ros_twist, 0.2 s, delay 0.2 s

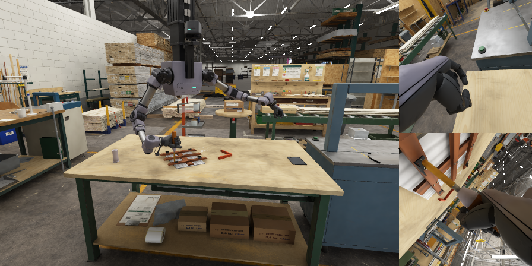R 334 -225 920, 73 68 -8, -69 71 -13, 0, tips 35 63 103, 21 37 68, 5 36 68, -11 32 64, -25 29 62. L 426 748 992, 17 -8 -98, -24 -97 4, 2, tips 15 -34 109, 22 -59 110, 5 -43 74, -11 -40 66, -27 -37 60. Base. Camera 1532 -1012 1384, -76 59 -26, 61 79 0

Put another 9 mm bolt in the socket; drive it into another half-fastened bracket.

right_twist: {linear: {x: 0.003, y: 0.001, z: -0.006}, angular: {x: 0.00, y: 0.00, z: 0.00}}
right_gripper: {position: 0.000}
right_thumb: {thumb_x: 0.000, thumb_y: 0.000, thumb_z: 0.000}
right_index: {index_x: 0.000, index_y: 0.005, index_z: 0.000}
right_middle: {middle_x: 0.000, middle_y: 0.000, middle_z: -0.005}
right_ring: {ring_x: 0.000, ring_y: 0.000, ring_z: 0.000}
right_little: {little_x: 0.000, little_y: 0.000, little_z: 0.000}
left_twist: {linear: {x: 0.000, y: 0.000, z: 0.000}, angular: {x: 0.00, y: 0.00, z: 0.00}}
left_gripper: {position: 0.002}
left_thumb: {thumb_x: 0.000, thumb_y: 0.000, thumb_z: 0.000}
left_index: {index_x: 0.000, index_y: 0.000, index_z: 0.000}
left_middle: {middle_x: 0.000, middle_y: 0.000, middle_z: 0.000}
left_ring: {ring_x: 0.000, ring_y: 0.000, ring_z: 0.000}
left_little: {little_x: 0.000, little_y: 0.000, little_z: 0.000}
cmd_vel: {linear: {x: 0.000, y: 0.000}, angular: {z: 0.00}}
